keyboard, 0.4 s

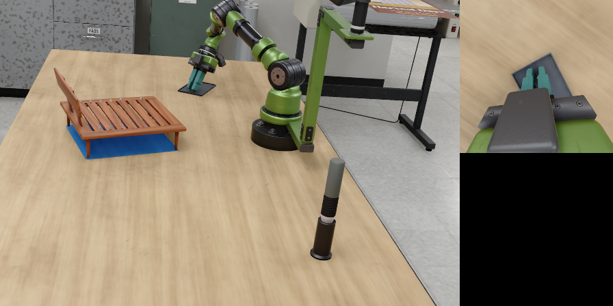R -66 727 2240, -31 87 -39, -79 0 61, 12. Camera 748, 4 40 92, 100 -10 0

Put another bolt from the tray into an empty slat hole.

> r2 k2 j1 z10
